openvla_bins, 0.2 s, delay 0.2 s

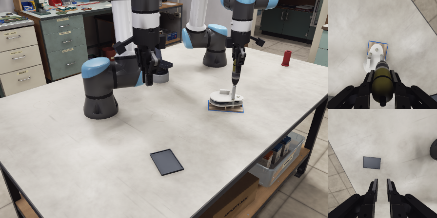R -50 -98 853, 0 87 49, -46 -43 77, 18. L 300 -175 1163, 2 87 49, 1 49 -87, 33. Camera 628, 0 -87 -50

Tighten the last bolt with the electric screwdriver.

128 128 128 128 128 128 55 128 129 129 128 128 128 69
